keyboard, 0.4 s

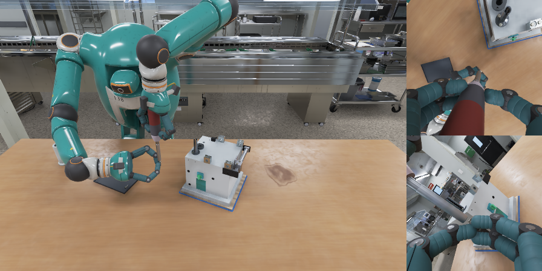R -131 453 549, 97 8 21, 8 74 -67, 0, tips 0 -6 129, 12 5 130, -12 4 130. L -131 343 548, -8 99 12, 73 14 -66, 21, tips 0 20 129, 12 -16 130, -12 -21 130. Base. Camera 607, 0 54 84, 100 0 0

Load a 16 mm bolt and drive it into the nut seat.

R> f1 L> r4 x15
